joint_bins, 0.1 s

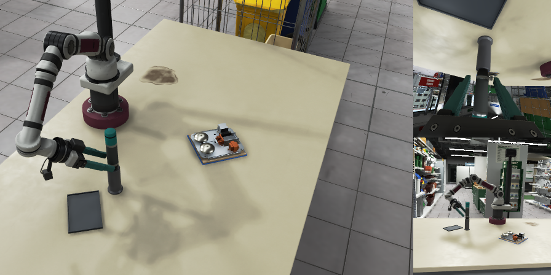R joints 80 56 76 -107 -110 70, 211 -334 889, 52 62 -58, -77 64 0, 54. Camera 786 -1160 1820, -24 73 -64, 93 36 7

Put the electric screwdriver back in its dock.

130 128 123 131 120 134 172
